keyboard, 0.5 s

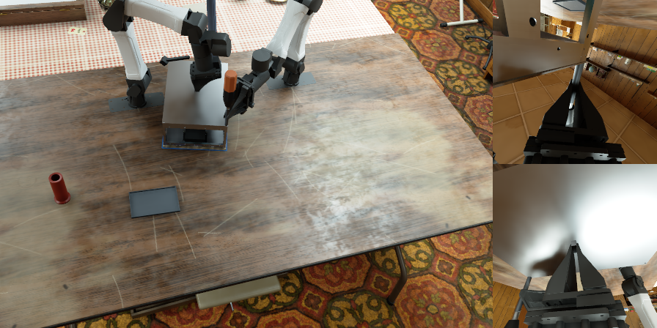R -62 1171 1261, 20 98 0, -3 1 100, 7. L 44 1148 1116, -58 6 -81, 82 1 -58, 9. Camera 2071, 7 78 63, 100 -9 0

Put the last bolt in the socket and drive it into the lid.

R> r3 w1 x7 L> r3 x9
